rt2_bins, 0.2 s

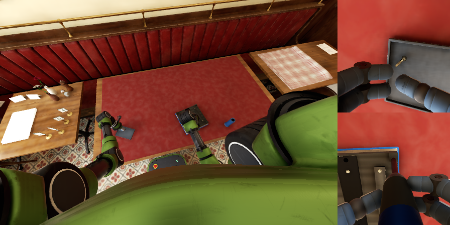R 346 -239 905, -1 2 -100, -26 96 3, 17, tips 0 -16 126, 12 22 130, -12 15 129. L 495 345 786, 12 22 -97, -47 -85 -25, 3, tips 0 11 130, 12 -9 131, -12 -9 131. Base. Camera 91 -12 1738, 43 -10 -89, -23 -97 0

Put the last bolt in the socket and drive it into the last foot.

0 128 128 128 128 128 128 249 128 128 128 128 128 128 128 128 128 129 128 121 128 128 129 249 128 128 128 128 128 128 128 128 128 128 128 128
